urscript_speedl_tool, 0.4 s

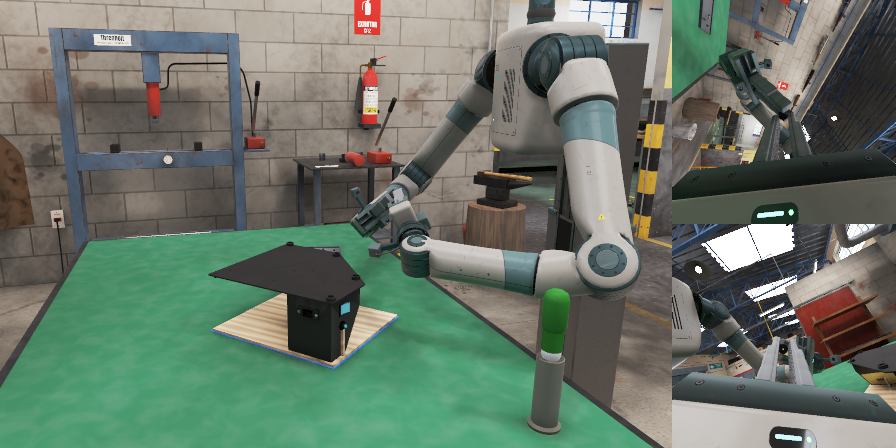R 139 243 1293, 20 -47 -86, -74 50 -45, 17. L 157 244 1273, -3 -28 96, -43 -86 -27, 17. Base. Camera 486, 0 24 97, 100 0 0

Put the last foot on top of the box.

speedl(in_tool([0.000, -0.001, 0.000, 0.00, 0.00, 0.00]), a=5) # right
rq_move(185) # right
speedl(in_tool([0.000, 0.000, 0.000, 0.00, 0.00, 0.00]), a=5) # left
rq_move(234) # left
set_base([0.000, 0.000, 0.000])
